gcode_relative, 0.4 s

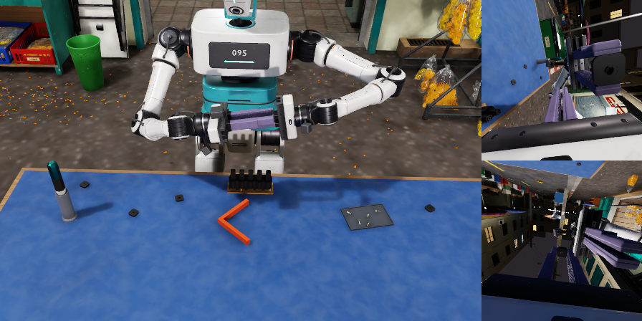R 493 98 388, 0 98 17, -100 0 0, 26. L 432 12 320, 1 -98 -18, 0 -18 98, 6. Base. Camera 1529 54 1082, -77 -2 -64, -4 100 1

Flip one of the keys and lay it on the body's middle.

T1 G91 G1 X-6.3 Y-44.9 Z-43.7 A0.0 B0.0 C0.0 S0.4
T2 G91 G1 X0.0 Y0.3 Z0.1 A0.0 B0.0 C0.0 S45.5
